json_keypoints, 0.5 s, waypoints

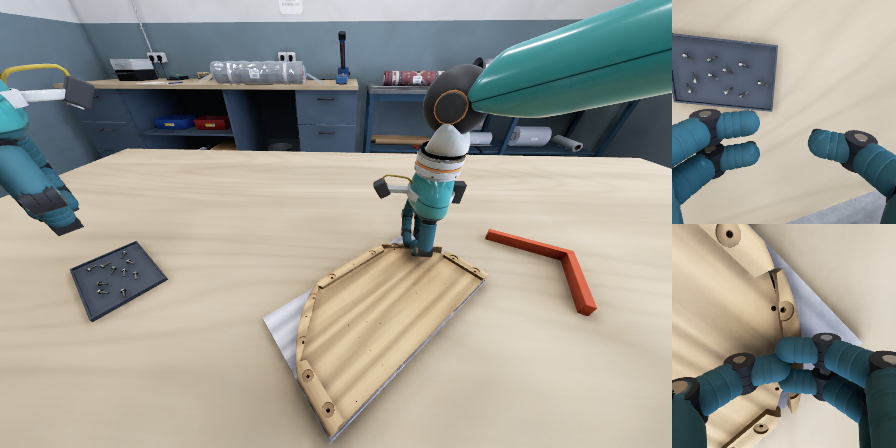R 506 -120 19, 5 0 -100, 100 -5 5, 0, tips 0 -5 128, 12 3 130, -12 3 130. L 380 310 150, 0 0 -100, -54 -84 0, 30, tips 0 24 130, 12 -23 131, -12 -23 131. Base. Head 3 36. Camera 195 4 292, 81 4 -59, 5 -100 0
{"right": {"points": [499.6, -119.6, 139.3, 495.6, -119.2, 19.0, 515.6, -120.1, 20.0], "thumb": [0.0, -4.9, 128.5], "index": [11.5, 3.2, 129.8], "middle": [-11.5, 3.3, 129.9]}, "left": {"points": [379.6, 310.1, 270.4, 366.4, 289.0, 150.4, 393.4, 331.2, 150.5], "thumb": [0.0, 24.1, 129.6], "index": [11.5, -23.1, 130.7], "middle": [-11.5, -23.2, 130.8]}, "base": [0.0, 0.0, 0.000], "head": [0.051, 0.629]}

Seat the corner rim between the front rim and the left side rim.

{"right": {"points": [499.6, -119.6, 138.9, 495.6, -119.2, 18.6, 515.5, -120.1, 19.6], "thumb": [0.0, -2.6, 126.8], "index": [11.5, 0.9, 128.7], "middle": [-11.5, 1.0, 128.8]}, "left": {"points": [379.9, 309.9, 270.5, 366.7, 288.8, 150.5, 393.7, 331.1, 150.6], "thumb": [0.0, 24.0, 129.6], "index": [11.5, -23.2, 130.6], "middle": [-11.5, -23.3, 130.7]}, "head": [0.049, 0.629]}
